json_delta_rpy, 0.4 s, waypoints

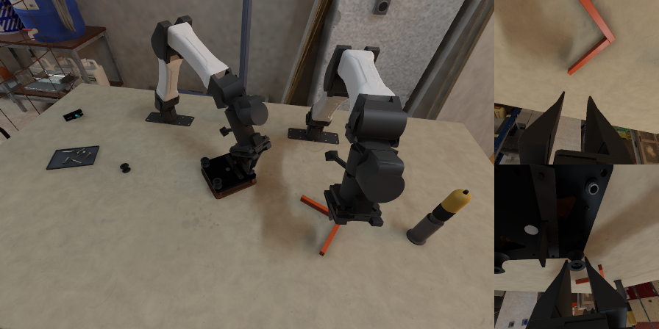R 331 86 63, 27 42 -87, -83 56 1, 26. L 508 327 129, 30 5 -95, -11 99 1, 38. Camera 841 160 618, -68 -11 -73, -17 99 1

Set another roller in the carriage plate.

{"right": {"position": {"x": 2.3, "y": 3.3, "z": -2.3}, "rotation": {"roll": -2.7, "pitch": 1.9, "yaw": -0.1}, "grip": 0.22}, "left": {"position": {"x": -0.1, "y": 0.0, "z": 0.0}}}
